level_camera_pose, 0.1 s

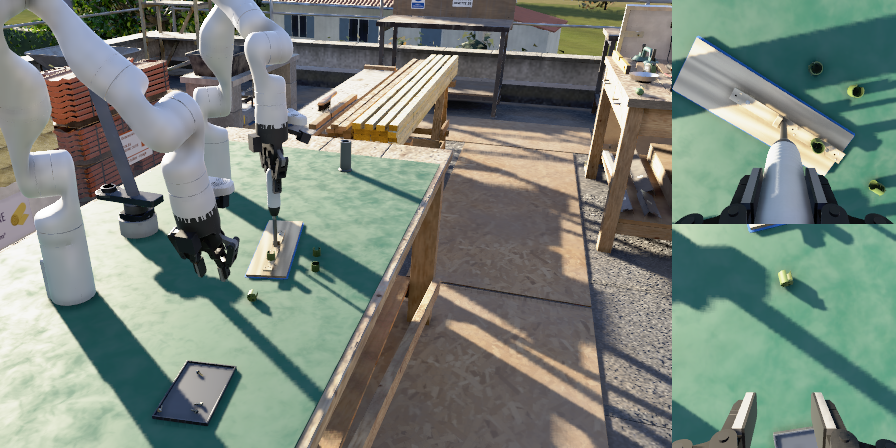R -227 541 969, 8 97 25, 95 0 -31, 41. L -144 504 1331, 0 100 0, 47 0 -89, 32. Camera 702, 0 42 91, 100 -1 0
R443635492508597525595500469041 L464626583500600500547500411032

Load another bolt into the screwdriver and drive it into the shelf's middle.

L464627583500600500546500411000
